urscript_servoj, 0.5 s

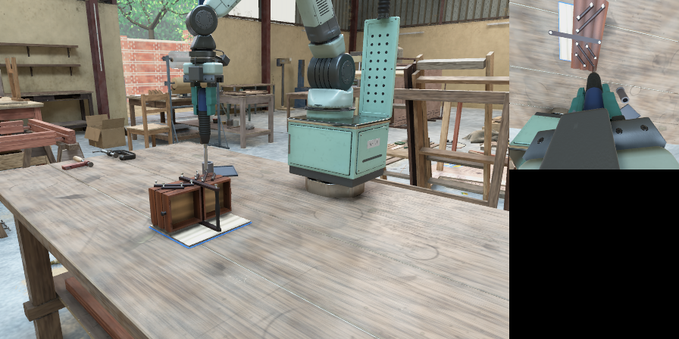R joints -3 23 -22 112 12 47 -47, 419 -145 287, 1 0 -100, 36 -93 0, 31. Camera 1030 668 389, -68 -69 -26, -71 70 -1
servoj([-0.0494, 0.4065, -0.3911, 1.9466, 0.2046, 0.8193, -0.8267])
rq_move(171)

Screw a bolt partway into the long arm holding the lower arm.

servoj([-0.0188, 0.3992, -0.3546, 1.9418, 0.1844, 0.8280, -0.9544])
rq_move(254)
